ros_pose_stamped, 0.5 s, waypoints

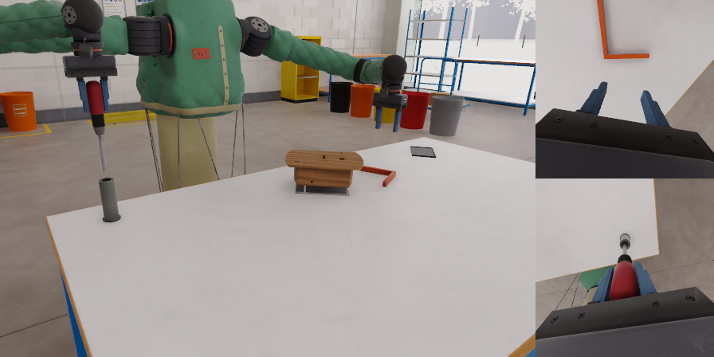R 534 -513 310, 0 0 -100, -2 -100 0, 35. L 665 440 170, 0 0 -100, -98 -18 0, 59. Camera 1578 -706 477, -78 53 -34, 56 83 1
right_pose: {position: {x: 0.5340, y: -0.5127, z: 0.3100}, orientation: {x: -1.000, y: 0.008, z: -0.001, w: 0.001}}
right_gripper: {position: 0.0349}
left_pose: {position: {x: 0.6654, y: 0.4395, z: 0.1701}, orientation: {x: -0.768, y: 0.640, z: 0.001, w: 0.000}}
left_gripper: {position: 0.0595}

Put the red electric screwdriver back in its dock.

right_pose: {position: {x: 0.5330, y: -0.5145, z: 0.3030}, orientation: {x: -1.000, y: 0.009, z: -0.001, w: 0.003}}
right_gripper: {position: 0.0251}
left_pose: {position: {x: 0.6657, y: 0.4393, z: 0.1699}, orientation: {x: -0.768, y: 0.640, z: 0.000, w: 0.000}}
